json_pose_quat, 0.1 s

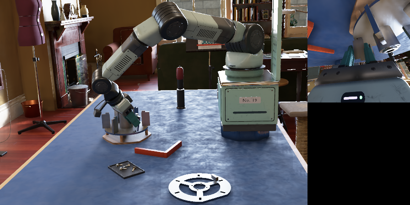R 437 91 87, -40 -42 -81, 63 -77 9, 32. Camera 162 1527 528, 13 -96 -25, -99 -12 -5
{"arm": {"position": [0.437, 0.091, 0.087], "rotation": [0.143, 0.902, 0.307, -0.269], "gripper": 0.032}}

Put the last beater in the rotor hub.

{"arm": {"position": [0.434, 0.092, 0.085], "rotation": [0.138, 0.900, 0.308, -0.274], "gripper": 0.000}}
